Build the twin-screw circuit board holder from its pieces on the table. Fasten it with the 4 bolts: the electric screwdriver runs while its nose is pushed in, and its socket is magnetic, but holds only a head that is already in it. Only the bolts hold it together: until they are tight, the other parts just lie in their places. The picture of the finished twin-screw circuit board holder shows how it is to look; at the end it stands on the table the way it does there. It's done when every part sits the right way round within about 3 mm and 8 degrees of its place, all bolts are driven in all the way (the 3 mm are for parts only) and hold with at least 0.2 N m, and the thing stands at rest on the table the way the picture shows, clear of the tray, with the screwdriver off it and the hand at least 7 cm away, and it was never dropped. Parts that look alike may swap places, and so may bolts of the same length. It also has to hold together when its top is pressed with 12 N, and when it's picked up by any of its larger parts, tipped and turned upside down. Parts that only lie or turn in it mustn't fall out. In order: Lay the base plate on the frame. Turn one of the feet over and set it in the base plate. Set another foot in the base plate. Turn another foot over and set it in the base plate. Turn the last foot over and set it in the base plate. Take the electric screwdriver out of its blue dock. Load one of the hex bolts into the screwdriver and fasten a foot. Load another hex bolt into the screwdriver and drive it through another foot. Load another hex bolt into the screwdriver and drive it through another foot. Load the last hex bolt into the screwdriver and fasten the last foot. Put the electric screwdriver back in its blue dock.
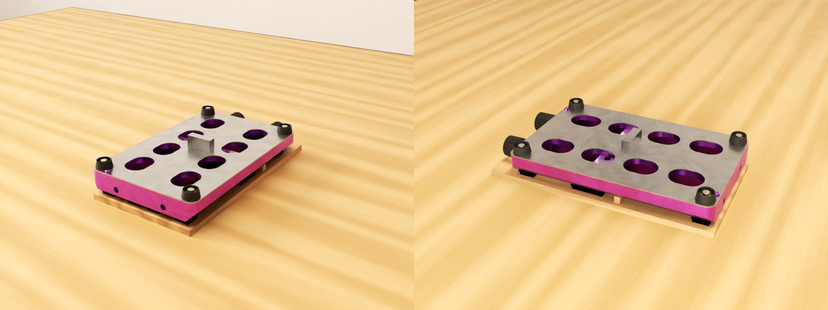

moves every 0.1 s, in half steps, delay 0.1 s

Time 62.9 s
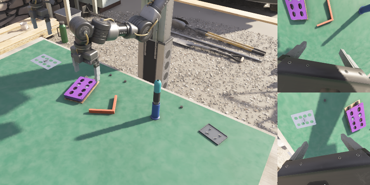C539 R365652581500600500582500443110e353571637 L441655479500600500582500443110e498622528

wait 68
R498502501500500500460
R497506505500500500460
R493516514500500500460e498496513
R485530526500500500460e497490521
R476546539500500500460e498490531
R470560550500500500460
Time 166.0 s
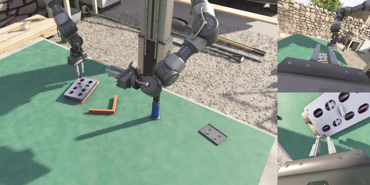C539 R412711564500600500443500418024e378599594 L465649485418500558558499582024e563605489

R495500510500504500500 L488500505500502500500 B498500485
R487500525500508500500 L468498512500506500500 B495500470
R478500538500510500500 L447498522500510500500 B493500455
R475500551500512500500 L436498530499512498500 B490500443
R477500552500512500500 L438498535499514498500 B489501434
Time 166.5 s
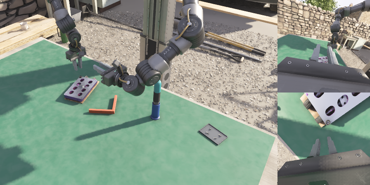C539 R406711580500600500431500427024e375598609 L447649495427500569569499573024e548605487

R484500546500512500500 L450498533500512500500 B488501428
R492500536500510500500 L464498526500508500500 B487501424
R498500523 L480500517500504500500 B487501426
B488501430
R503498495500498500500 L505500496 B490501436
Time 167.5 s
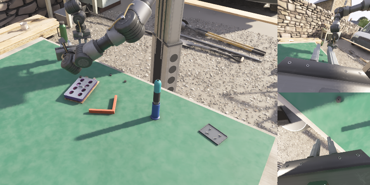C539 R405711636500600500407500463024e390599678 L406649541464500593593499536024e490605493

R499498450501488502500 L537500449500488500500
R499500466500492500500 L526502466500492500500
R500500484500496500500 L512498487
R499500496
L501498504
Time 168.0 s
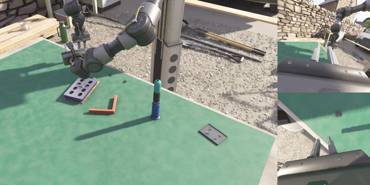C539 R405711628500600500410500457024e391599671 L412649533458500591591499542024e499604488

hold
R500500500
R500500500
hold
hold
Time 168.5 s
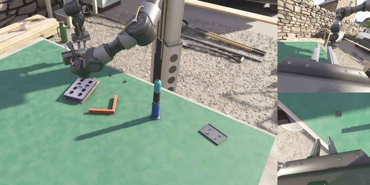C539 R405711628500600500410500457024e391599671 L412649533458500591591499542024e499604488

hold
hold
hold
hold
hold
hold
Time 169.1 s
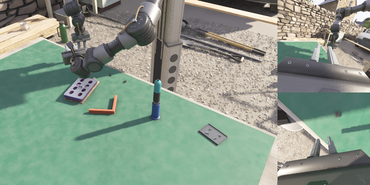C539 R405711628500600500410500457024e391599671 L412649534458500591591499542024e499604488

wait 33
L503502503497500500500
L508508512492500497500
L518520524485500492500
L531534539474500488500
L543550553463500482500
L552562563453500477500
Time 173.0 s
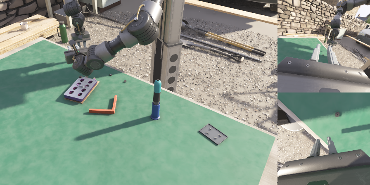C539 R405711628500600500410500457024e391599671 L415653538458511590591499542024e501602485

L558574569448500477500
L559578568446500475500
L558580563446500475500
L557580562445500474500
L557582559445502474500
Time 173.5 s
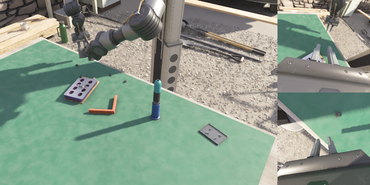C539 R405711628500600500410500457024e391599671 L428670554464554576590499543024e502595482

L553580557446500475500
L552580553446500475500
L552582553446500475500
L552584550446500475500
L553586549445500476500
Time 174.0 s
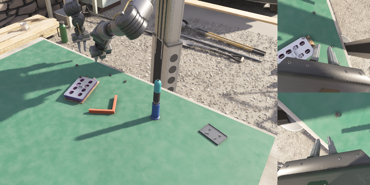C539 R405711628500600500410500457024e391599671 L442690568480588544590499543024e487599491

L548580543448500477500
L541572538453500480500
L532556531464500483500
L524538521474500488500
L514520509485500492500
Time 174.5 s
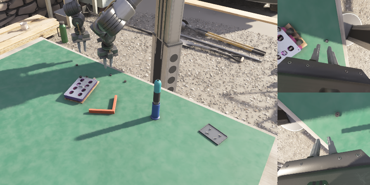C539 R405711628500600500410500457024e391599671 L453709578497600506591500542024e466610519

L508510503
hold
hold
hold
hold
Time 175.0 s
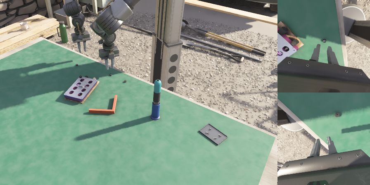C539 R405711628500600500410500457024e391599671 L455711579500600500591500542024e464612526

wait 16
L500502500
L500508500
L501518502
L501532504
L501544504
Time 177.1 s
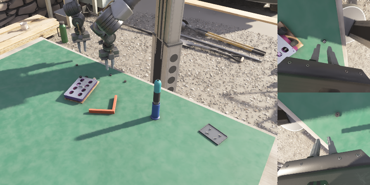C539 R405711628500600500410500457024e391599671 L455713579500600500591500542024e464613526

L500548503
L501546502
L500536500
L500526500
L500514500
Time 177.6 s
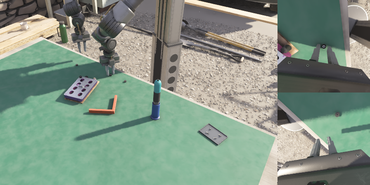C539 R405711628500600500410500457024e391599671 L455724580501600500591500542024e467619531

L501506502
L500502500
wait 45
L500498500
L500496500
hold
